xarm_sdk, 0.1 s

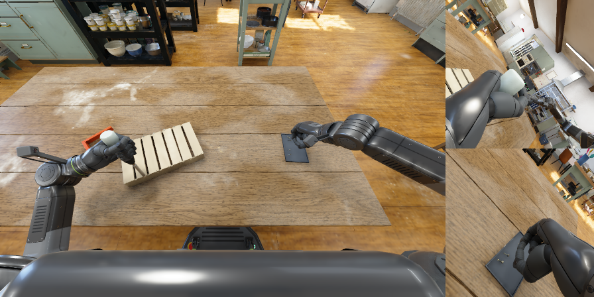R 433 -290 835, 0 0 -100, 96 26 0, 0, tips 18 42 106, 19 51 107, 7 45 63, -10 43 56, -22 42 51. L 316 246 982, -24 -96 16, -97 24 -3, 0, tips 35 -63 103, 20 -36 69, 6 -35 69, -9 -31 65, -22 -29 63. Base. Head 0 53. Camera 101 -1 1324, 53 0 -85, 0 -100 0
right.set_servo_cartesian([433.1, -290.3, 834.8, 179.8, -0.2, 105.2])
right.set_gripper_position(0)
right.move_thumb(18.0, 42.0, 106.4)
right.move_index(19.2, 51.5, 107.3)
right.move_middle(6.8, 44.9, 62.6)
right.move_ring(-9.8, 42.6, 56.1)
right.move_little(-21.8, 41.9, 50.9)
left.set_servo_cartesian([316.4, 245.6, 982.2, -9.7, -80.4, 85.8])
left.set_gripper_position(0)
left.move_thumb(35.0, -63.4, 102.7)
left.move_index(19.8, -36.5, 69.0)
left.move_middle(5.7, -34.8, 69.0)
left.move_ring(-9.1, -30.9, 64.8)
left.move_little(-21.5, -29.5, 63.5)
base.move(0.0, 0.0, 0.0)
head.move(0.1, 53.3)

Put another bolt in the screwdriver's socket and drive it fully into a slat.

right.set_servo_cartesian([433.1, -290.2, 834.7, 179.8, -0.2, 105.2])
right.set_gripper_position(3)
right.move_thumb(18.6, 47.9, 102.9)
right.move_index(20.0, 46.8, 104.9)
right.move_middle(6.8, 44.8, 63.3)
right.move_ring(-9.9, 42.7, 56.7)
right.move_little(-21.2, 41.8, 50.9)
left.set_servo_cartesian([342.8, 256.3, 980.4, 23.2, -74.3, 53.6])
left.move_thumb(34.0, -65.3, 101.7)
left.move_index(20.0, -45.5, 55.1)
left.move_middle(5.5, -45.9, 58.2)
left.move_ring(-10.7, -42.8, 53.8)
left.move_little(-22.0, -40.5, 47.4)
